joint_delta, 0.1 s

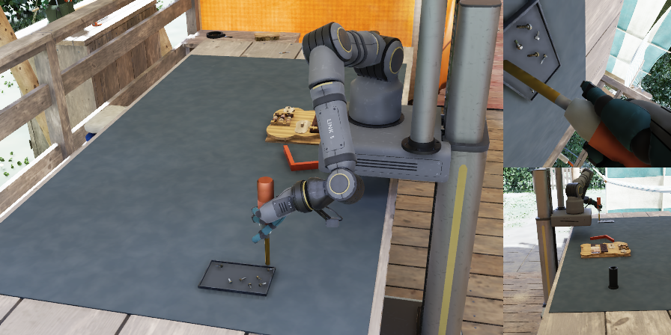R joints -64 64 32 85 -102 90 62, 271 427 135, 70 -59 -39, 62 78 -8, 0, tips 58 79 65, 17 26 69, 4 21 56. Torso joints 588. Base. Camera -47 1532 831, 25 -85 -46, -97 -26 -4

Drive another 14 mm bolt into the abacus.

R500501501497500499499500t497501502i500499493m501503494 B500504500
